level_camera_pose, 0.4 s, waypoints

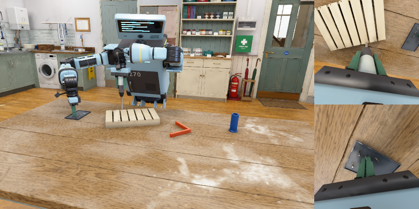R -517 476 1241, 0 100 0, -48 0 87, 2. L -218 299 1273, 0 100 1, -97 0 23, 35. Base. Camera 491, 1 31 95, 100 -2 0
R371619560500600500452500587002 L445575568500600501403500523035 B500500500

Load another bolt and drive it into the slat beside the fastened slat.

R371619560500600500451500587000 L446575568500600501403499523025
